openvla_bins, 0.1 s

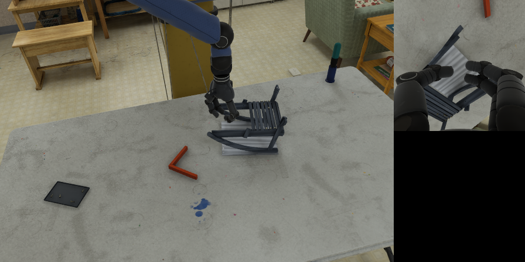R 105 -57 1384, 7 74 66, -64 -48 61, 22, tips 0 -23 159, 15 21 160, -15 22 160. Base. Camera 1038, -7 -75 -66

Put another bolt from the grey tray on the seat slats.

112 132 124 128 125 127 37 128 128 128 128 128 128 128 128 128 128 128 128
